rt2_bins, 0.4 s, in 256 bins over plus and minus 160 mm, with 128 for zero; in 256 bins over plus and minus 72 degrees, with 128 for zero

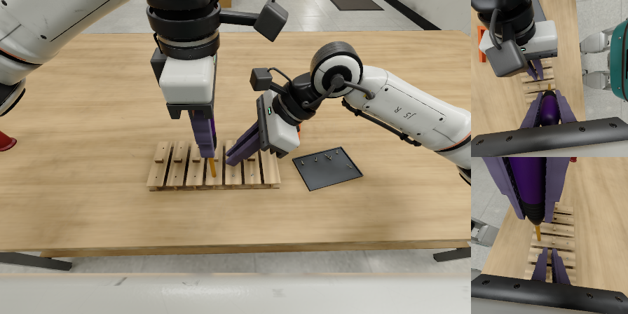R 398 6 57, 0 57 -82, 100 0 0, 11. L 363 49 154, 1 0 -100, -100 -1 -1, 31. Base. Camera 142 0 420, 58 0 -82, 0 -100 0

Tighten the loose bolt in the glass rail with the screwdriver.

0 128 128 128 128 128 128 233 128 128 129 128 128 128 255 128 128 128
